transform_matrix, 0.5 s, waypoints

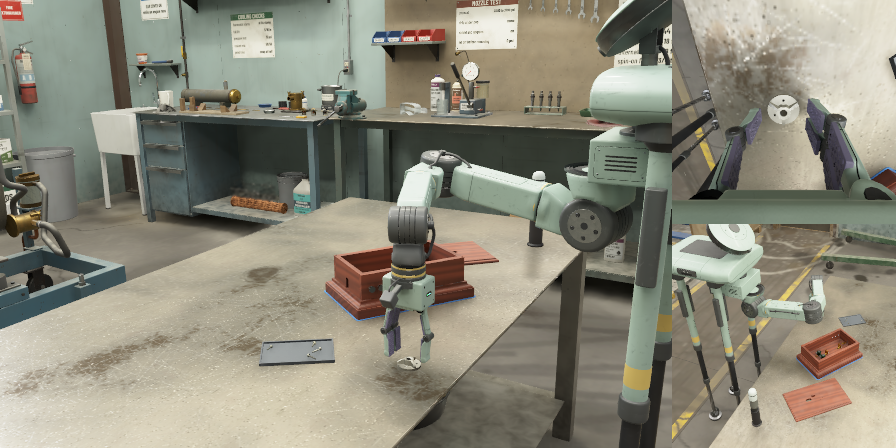R 477 320 796, 0 0 -100, 100 -2 0, 58. Base. Camera -55 1309 1359, 55 -79 -27, -82 -57 -3
matrix: 0.020 1.000 0.004 0.477 1.000 -0.020 -0.003 0.320 -0.003 0.004 -1.000 0.796; gripper: 0.058
base: 0.000 0.000 0.000

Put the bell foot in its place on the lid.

matrix: 0.020 1.000 0.004 0.476 1.000 -0.020 -0.003 0.319 -0.003 0.004 -1.000 0.779
